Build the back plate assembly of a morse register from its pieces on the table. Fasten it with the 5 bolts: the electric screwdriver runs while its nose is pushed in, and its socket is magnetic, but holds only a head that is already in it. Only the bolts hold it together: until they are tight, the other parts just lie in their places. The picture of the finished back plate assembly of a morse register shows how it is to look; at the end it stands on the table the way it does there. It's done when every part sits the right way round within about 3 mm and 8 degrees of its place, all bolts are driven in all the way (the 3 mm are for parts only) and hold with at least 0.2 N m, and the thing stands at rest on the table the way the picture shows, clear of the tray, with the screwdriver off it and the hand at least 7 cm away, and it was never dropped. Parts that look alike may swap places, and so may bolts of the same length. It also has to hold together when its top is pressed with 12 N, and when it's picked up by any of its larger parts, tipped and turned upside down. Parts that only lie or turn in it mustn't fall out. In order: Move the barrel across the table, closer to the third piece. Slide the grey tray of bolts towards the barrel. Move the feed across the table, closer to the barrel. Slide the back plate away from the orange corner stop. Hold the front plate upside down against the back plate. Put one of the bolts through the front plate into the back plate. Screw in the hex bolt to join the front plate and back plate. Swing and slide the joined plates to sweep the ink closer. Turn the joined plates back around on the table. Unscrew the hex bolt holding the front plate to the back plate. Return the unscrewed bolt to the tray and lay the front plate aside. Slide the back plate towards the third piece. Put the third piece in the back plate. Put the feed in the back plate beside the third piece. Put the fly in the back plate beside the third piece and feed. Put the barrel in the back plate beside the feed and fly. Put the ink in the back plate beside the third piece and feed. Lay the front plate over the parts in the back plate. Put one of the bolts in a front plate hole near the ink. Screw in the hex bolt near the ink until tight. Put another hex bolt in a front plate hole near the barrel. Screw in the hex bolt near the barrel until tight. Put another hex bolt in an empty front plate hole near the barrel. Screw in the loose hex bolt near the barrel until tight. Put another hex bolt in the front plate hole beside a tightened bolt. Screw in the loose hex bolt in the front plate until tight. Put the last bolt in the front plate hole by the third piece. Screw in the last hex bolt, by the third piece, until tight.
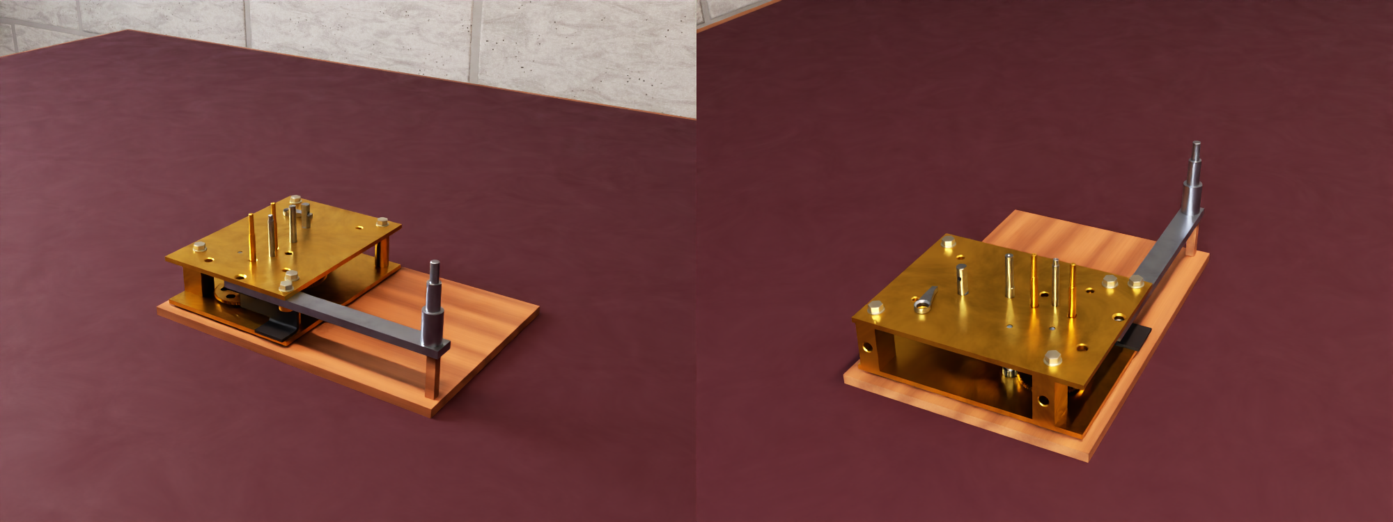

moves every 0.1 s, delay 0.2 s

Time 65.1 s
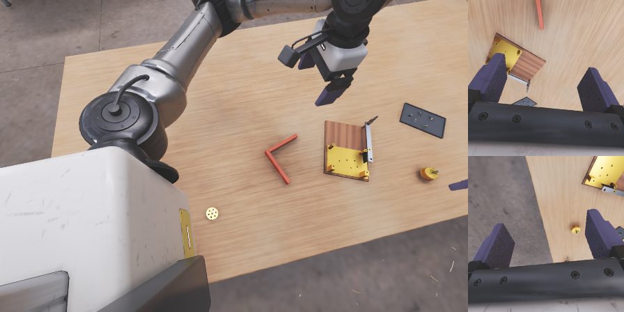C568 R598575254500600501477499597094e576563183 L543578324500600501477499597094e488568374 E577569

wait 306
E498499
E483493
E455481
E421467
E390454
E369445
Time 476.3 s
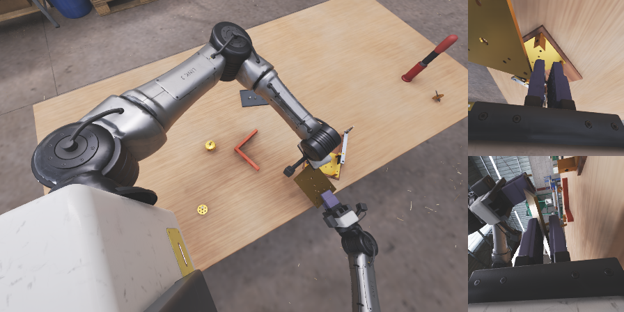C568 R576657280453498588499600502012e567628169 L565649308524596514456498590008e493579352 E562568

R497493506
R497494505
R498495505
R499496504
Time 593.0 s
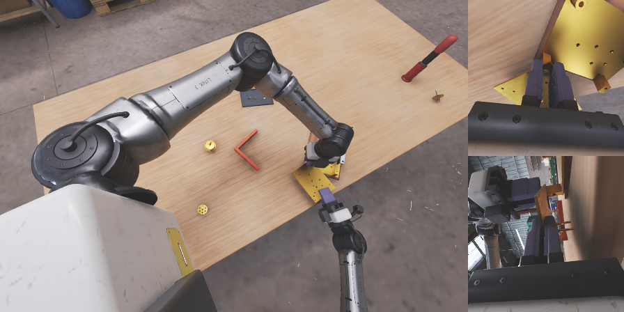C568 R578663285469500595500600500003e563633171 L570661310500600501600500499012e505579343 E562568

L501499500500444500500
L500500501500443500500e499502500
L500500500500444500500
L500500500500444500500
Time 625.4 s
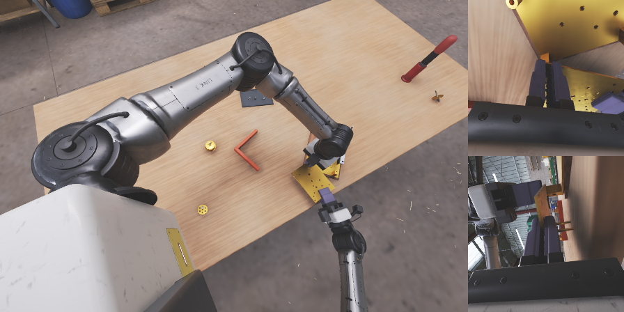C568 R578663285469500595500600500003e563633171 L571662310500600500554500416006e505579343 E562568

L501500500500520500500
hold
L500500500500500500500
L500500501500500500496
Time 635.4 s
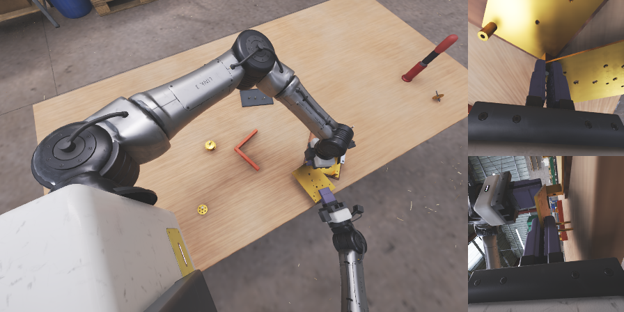C568 R578663285469500595500600500003e563632171 L571661310500600500506500400006e506577342 E562568

hold
hold
hold
hold
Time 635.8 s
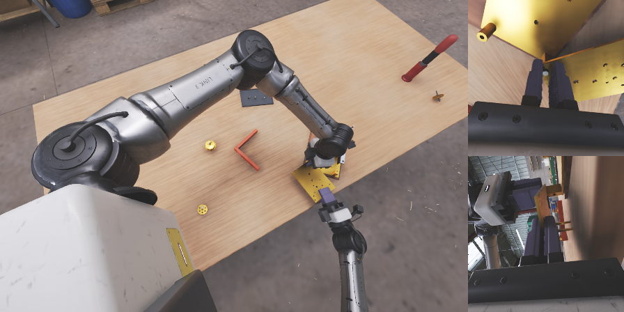C568 R578663285469500595500600500003e563632171 L571661310500600499506499400012e506577343 E562568

hold
hold
hold
hold
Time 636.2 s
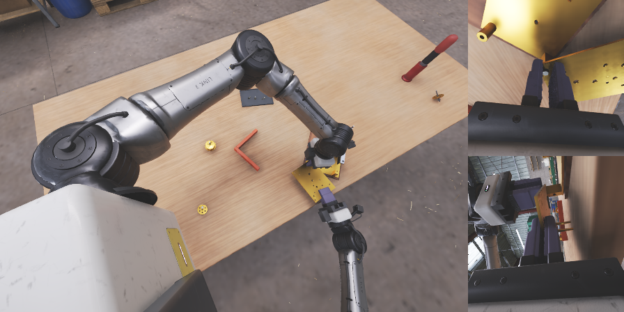C568 R578663285469500595500600500003e563632171 L571661310500600499506499400012e506577343 E562568

hold
hold
hold
hold
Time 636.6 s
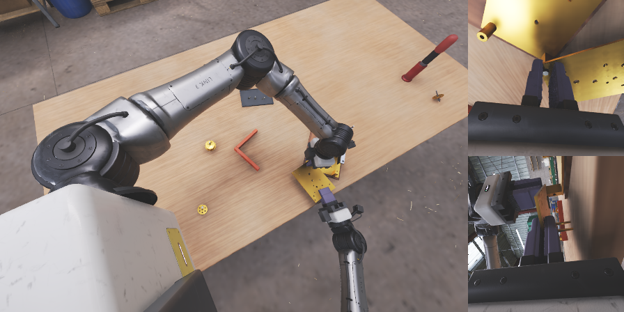C568 R578663285469500595500600500003e563632171 L571661310500600499506499400012e506577343 E562568

hold
hold
hold
hold
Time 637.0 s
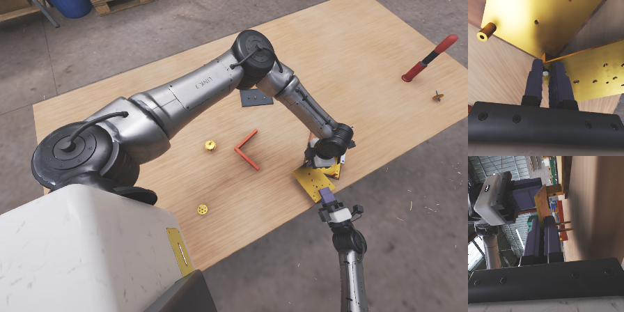C568 R578663285469500595500600500003e563632171 L571661310500600499506499400012e506577343 E562568

hold
hold
hold
hold
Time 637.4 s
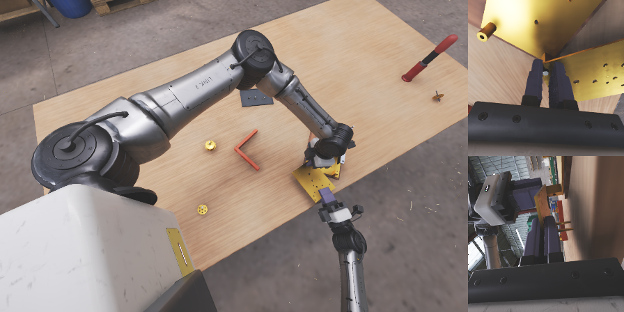C568 R578663285469500595500600500003e563632171 L571661310500600499506499400012e506577343 E562568

hold
hold
hold
hold
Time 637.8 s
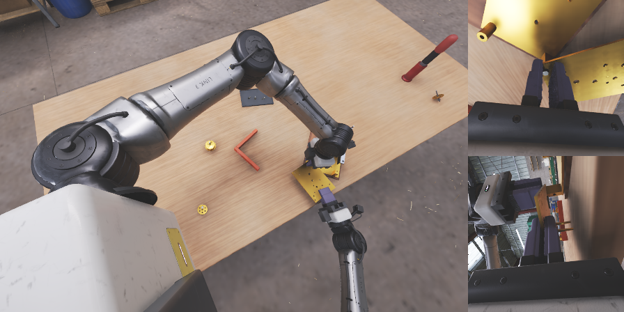C568 R578663285469500595500600500003e563632171 L571661310500600499506499400012e506577343 E562568

hold
hold
hold
hold
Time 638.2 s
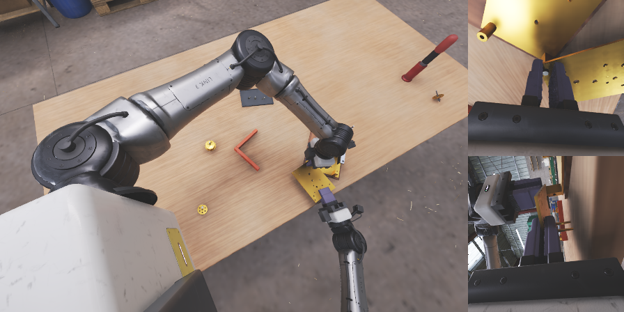C568 R578663285469500595500600500003e563632171 L571661310500600499506499400012e506577343 E562568

hold
hold
L500500500500498500500
L501500501500480500500
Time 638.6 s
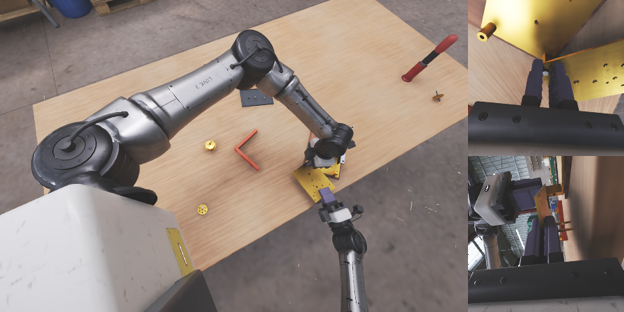C568 R578663285469500595500600500003e563632171 L571661310500600499506499400012e506577343 E562568

L501500501500458500500e500500500
L500500501500445500500
L500500500500441500500
L500500500500441500500e499502500
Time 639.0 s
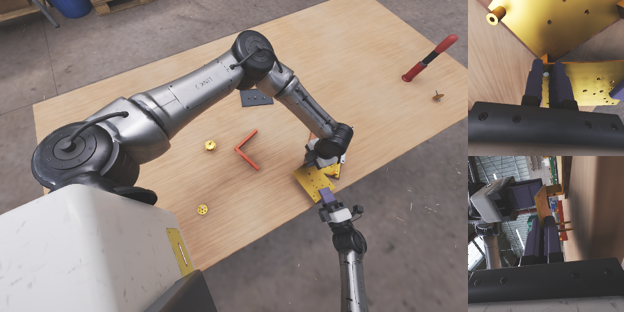C568 R578663285469500595500600500003e563632171 L571661311500600500545499411012e506578343 E562568

L500500500501441500500
L500500500500441500500e500501500
L500501500500441500500
L500500501500441500500
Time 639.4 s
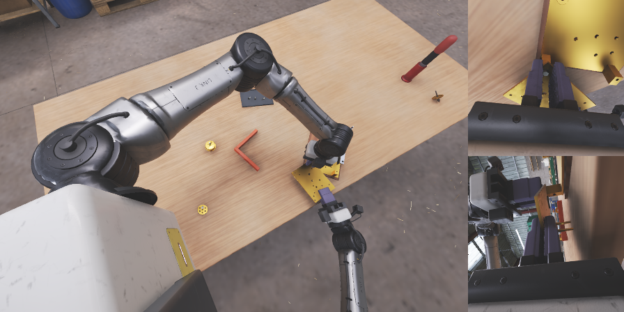C568 R578663285469500595500600500003e563633171 L570662310501600501597500477012e505579343 E562568

L500500500500441500500e499502500
L500500500500441500500
L501500500500441500500e500501500
L500500500500441500500
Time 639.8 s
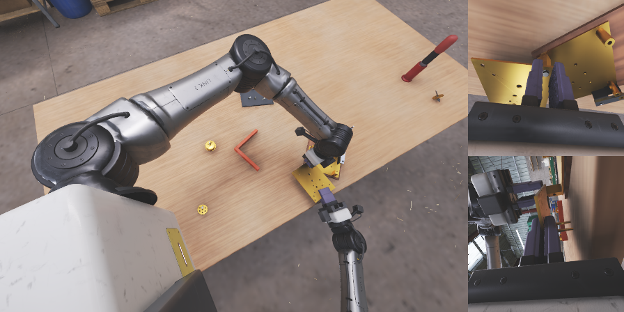C568 R578663285469500595500600500003e563633171 L570662310500600501580499560012e505580343 E562568

L500499499500441500500
L500500500499442500500e499503500
L500500500499442500500
L500500500500441500500
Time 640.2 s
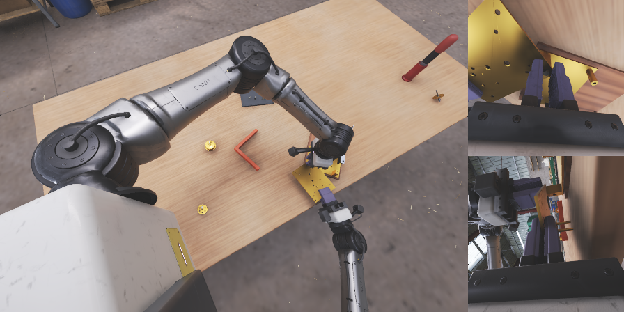C568 R578662285469500595500600500003e563632171 L571661309500600501505499600012e504581343 E562568

L499501500500441500500e499503500
L500500500500441500500
L501499500500441500500
L500500500500441500500e499504500
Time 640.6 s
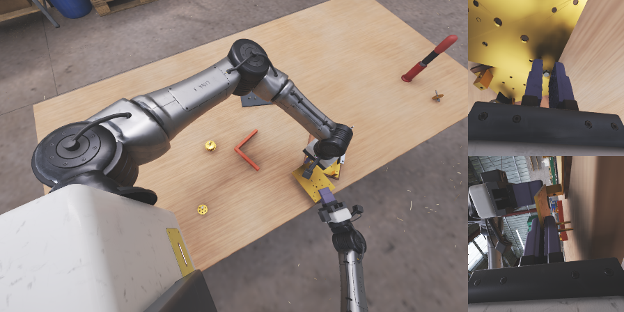C568 R578663285469500595500600500003e563633171 L571662309499600500427500569012e503583343 E562568

L500500500500441500500
L500500500500441500500
L500500500500442500497e498504501
L500500501500460500497
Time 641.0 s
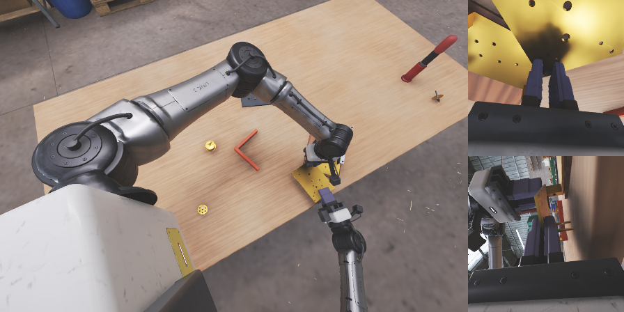C568 R578663285469500595500600500003e563633171 L572662310500600500401499488012e503585343 E562568

L500500501500484500497
L500500500500497500497
L500500500500500500497
L500500500
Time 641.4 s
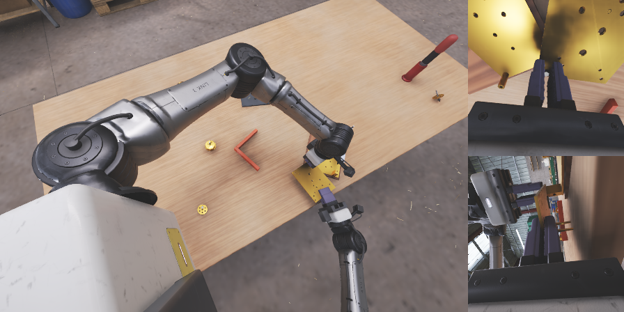C568 R578663285469500595500600500003e563632171 L571661310500600500417500445009e502586343 E562568

L500500500500502500500
L500500500500520500500
L500500500500543500500
L500500500500556500500e502494500
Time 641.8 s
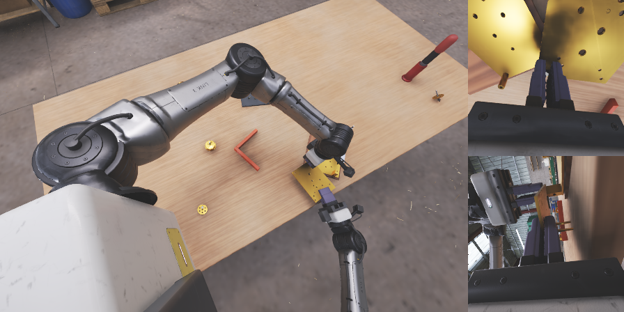C568 R578663285469500595500600500003e563632171 L571661310500600500415499448006e502586343 E562568

L500500501500559500500
L501500501500559500500
L501500501500558500500e502494499
L501500501500559500500
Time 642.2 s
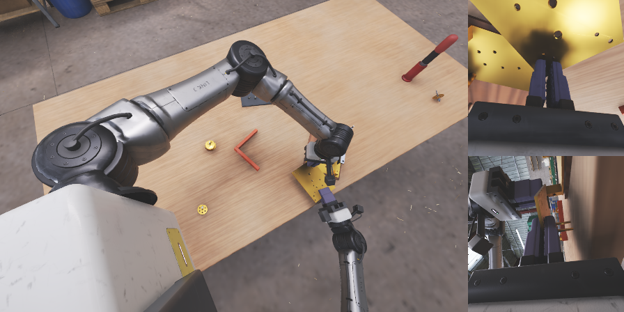C568 R578663285469500595500600500003e563632171 L571661310499600500404499526006e503584343 E562568

L501500501500559500500
L501499501500559499500e502495500
L501499500500559499500
L501499500501559500500
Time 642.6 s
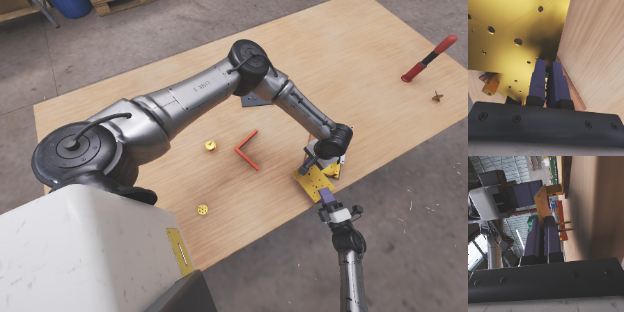C568 R578663285469500595500600500003e563633171 L571662309499600500458500591006e504583343 E562568

L501499500501559500500e503496499
L501499500500559500500
L501499500499559500500
L501499500500559500500e502496500
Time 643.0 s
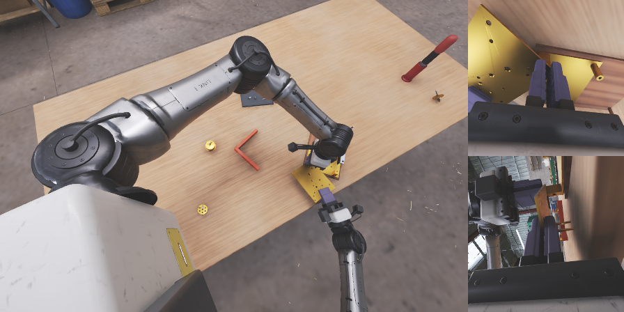C568 R578663285469500595500600500003e563632171 L570661310500600501542499591006e504581343 E562568

L501499500500559499500
L501499500500559500500e501496499
L501499500500559500500
L501500500500559500500e502496499
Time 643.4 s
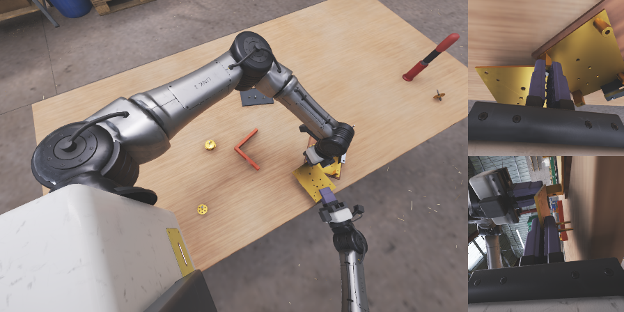C568 R578662285469500595500600500003e563632170 L570660310500600500597500526006e505579343 E562568

L501500500500559500500
L501500500500559499500
L501500501500559499500e501497500
L501500501500559500500
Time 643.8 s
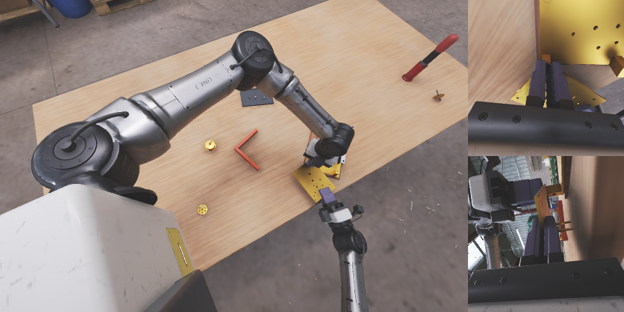C568 R578662285469500595500600500003e563632171 L571661310500600500582500443006e506578343 E562568

L501500501500557500506
L501500501500539500500e501498499
L501500501500516499500
hold
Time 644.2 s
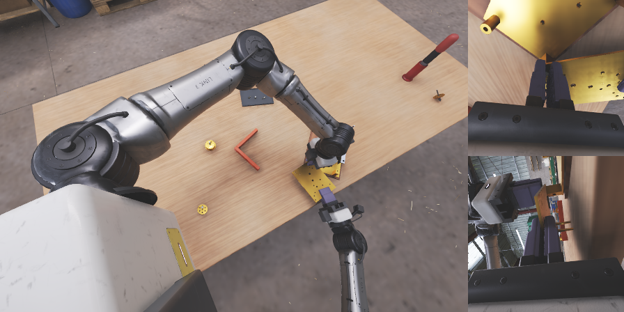C568 R578662285469500595500600500003e563632170 L571661311500600500513500401007e506578343 E562568

L499501500500500500500
hold
hold
hold
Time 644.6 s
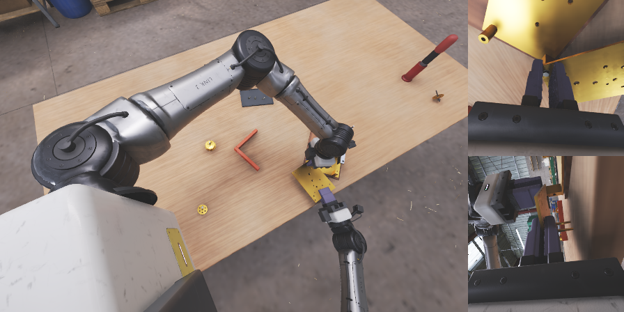C568 R578663285469500595500600500003e563632171 L571661311500600500506500400012e506577342 E562568

hold
hold
hold
hold
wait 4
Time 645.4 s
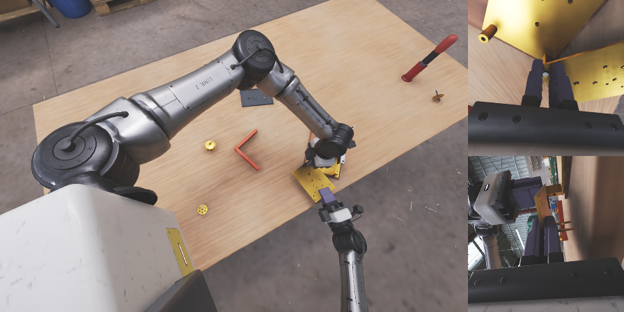C568 R578663285469500595500600500003e563632171 L571661311500600500506500400012e506577342 E562568

hold
hold
hold
hold
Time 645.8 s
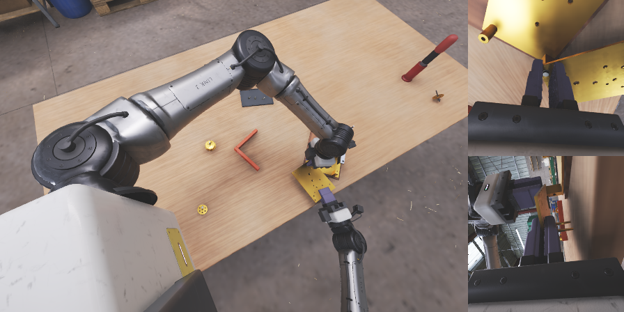C568 R578663285469500595500600500003e563632171 L571661311500600500506500400012e506577342 E562568

hold
hold
hold
hold
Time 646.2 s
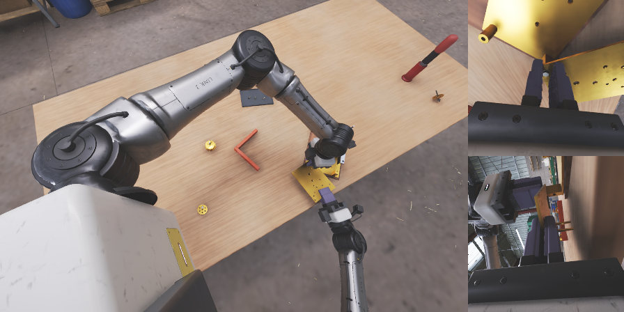C568 R578663285469500595500600500003e563632171 L571661311500600500506500400012e506577342 E562568

hold
hold
hold
hold
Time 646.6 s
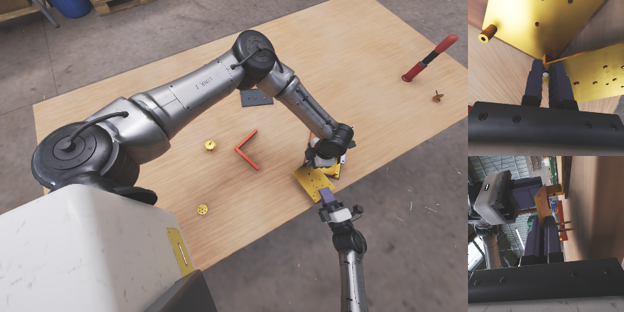C568 R578663285469500595500600500003e563632171 L571661311500600500506500400012e506577342 E562568

hold
hold
hold
hold
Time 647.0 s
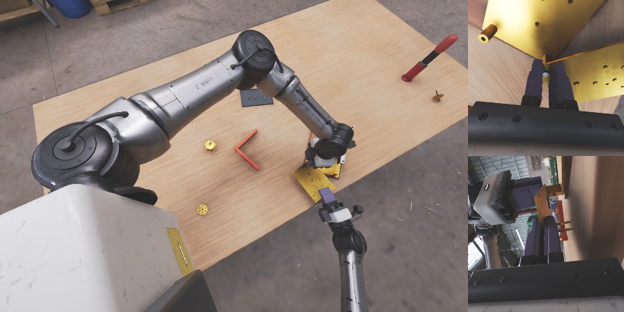C568 R578663285469500595500600500003e563632171 L571661311500600500506500400012e506577342 E562568

hold
hold
hold
L500500500500488500500
